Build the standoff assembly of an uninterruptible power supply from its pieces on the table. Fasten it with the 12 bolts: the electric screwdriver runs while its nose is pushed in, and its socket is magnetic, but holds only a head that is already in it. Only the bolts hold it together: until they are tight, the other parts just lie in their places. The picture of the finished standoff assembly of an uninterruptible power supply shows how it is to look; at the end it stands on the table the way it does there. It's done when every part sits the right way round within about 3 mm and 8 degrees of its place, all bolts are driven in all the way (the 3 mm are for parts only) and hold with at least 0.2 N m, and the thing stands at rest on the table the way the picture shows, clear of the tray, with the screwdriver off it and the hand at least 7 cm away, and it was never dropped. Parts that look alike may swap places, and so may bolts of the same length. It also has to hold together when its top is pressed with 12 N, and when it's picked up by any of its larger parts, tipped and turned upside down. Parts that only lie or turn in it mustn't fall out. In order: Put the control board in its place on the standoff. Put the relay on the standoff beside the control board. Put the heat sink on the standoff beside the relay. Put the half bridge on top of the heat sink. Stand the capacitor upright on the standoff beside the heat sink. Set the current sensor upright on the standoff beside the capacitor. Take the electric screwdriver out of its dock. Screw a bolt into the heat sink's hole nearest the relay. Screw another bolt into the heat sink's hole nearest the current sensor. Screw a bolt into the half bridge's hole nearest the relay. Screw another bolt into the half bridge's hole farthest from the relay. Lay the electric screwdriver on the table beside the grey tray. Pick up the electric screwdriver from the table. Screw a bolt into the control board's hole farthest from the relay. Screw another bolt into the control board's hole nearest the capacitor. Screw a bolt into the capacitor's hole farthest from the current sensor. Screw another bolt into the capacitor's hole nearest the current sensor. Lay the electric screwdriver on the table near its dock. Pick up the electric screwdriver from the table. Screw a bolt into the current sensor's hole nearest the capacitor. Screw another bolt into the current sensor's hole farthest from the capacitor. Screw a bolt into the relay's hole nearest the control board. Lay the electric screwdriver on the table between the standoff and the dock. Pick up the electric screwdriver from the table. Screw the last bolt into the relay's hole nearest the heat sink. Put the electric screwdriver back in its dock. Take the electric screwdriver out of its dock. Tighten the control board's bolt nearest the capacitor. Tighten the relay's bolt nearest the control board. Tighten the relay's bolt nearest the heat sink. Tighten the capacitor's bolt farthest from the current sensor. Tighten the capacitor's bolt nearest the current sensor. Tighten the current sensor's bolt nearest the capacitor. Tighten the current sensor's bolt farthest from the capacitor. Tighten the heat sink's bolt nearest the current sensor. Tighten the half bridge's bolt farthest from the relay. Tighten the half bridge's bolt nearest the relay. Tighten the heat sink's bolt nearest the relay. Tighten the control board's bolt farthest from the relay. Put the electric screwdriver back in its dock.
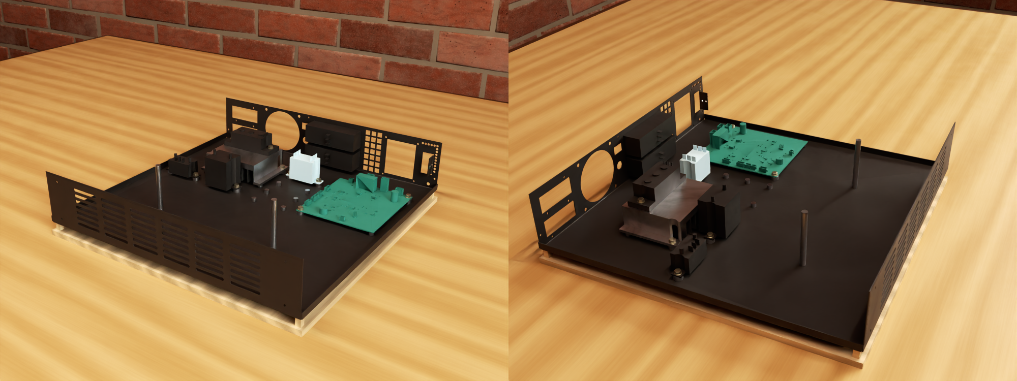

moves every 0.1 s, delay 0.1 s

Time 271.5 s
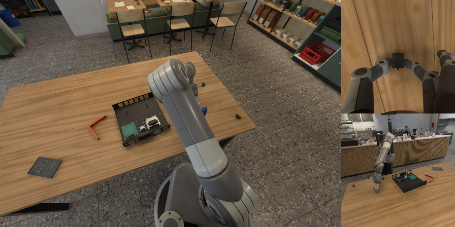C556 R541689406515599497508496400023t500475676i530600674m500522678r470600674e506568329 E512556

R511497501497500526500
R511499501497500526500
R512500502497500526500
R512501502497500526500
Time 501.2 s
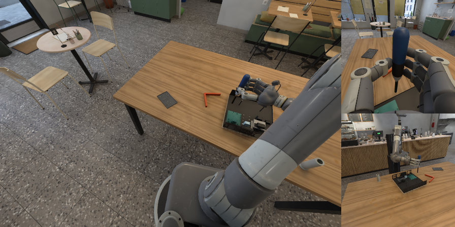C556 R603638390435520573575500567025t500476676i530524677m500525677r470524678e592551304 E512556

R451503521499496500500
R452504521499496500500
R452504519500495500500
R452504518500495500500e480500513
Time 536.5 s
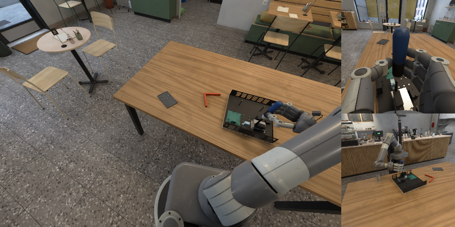C556 R640650353425517564565500576026t500476676i530524677m500525677r470524678e619571294 E512556

hold
hold
hold
hold
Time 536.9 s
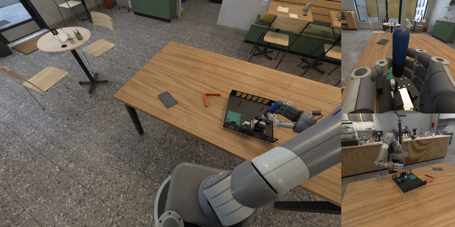C556 R640650353425517564565500576026t500476676i530524677m500525677r470524678e619571294 E512556

hold
hold
hold
hold
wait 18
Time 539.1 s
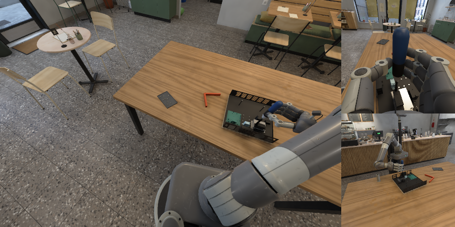C556 R640650353425517564565500576026t500476676i530524677m500525677r470524678e619571294 E512556

hold
hold
hold
hold
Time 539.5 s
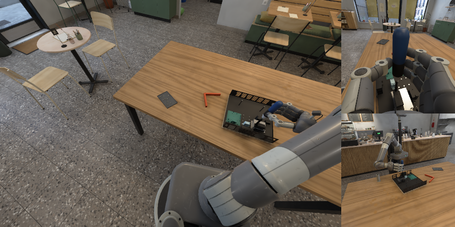C556 R640650353425517564565500576026t500476676i530524677m500525677r470524678e619571294 E512556

hold
hold
hold
hold
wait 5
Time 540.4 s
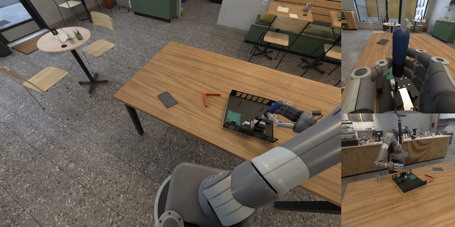C556 R640650353425517564565500576026t500476676i530524677m500525677r470524678e619571294 E512556

hold
hold
hold
hold
hold
Rr500484494
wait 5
R500499500
R499498500
R499495500
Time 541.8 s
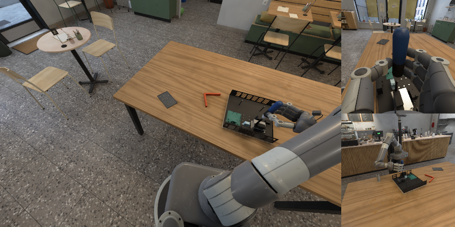C556 R640650352425517564564500576026t500476676i530524677m500525677r470524678e619571294 E512556

R499490500
R498484501e494492501
R497480502
R494478504500499500500
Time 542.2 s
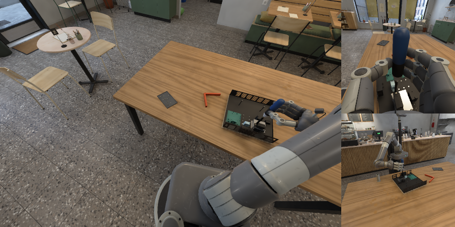C556 R639644353425517564565500576026t500476676i530525677m500525677r470524678e616567294 E512556

R490479506500498500500
R484483512500497499500
R477489518499496499500
R468497523499495498500
